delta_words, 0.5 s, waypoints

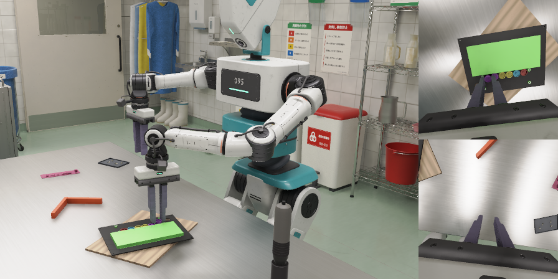R -251 501 1638, 0 100 0, -63 0 78, 34. L -150 606 1276, 0 100 0, -91 0 -42, 20. Base. Camera 1400, 0 27 96, 100 -1 0

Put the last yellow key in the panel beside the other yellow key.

R right 0 L down 4 near 1 tipaway 0 open 15 B500500500
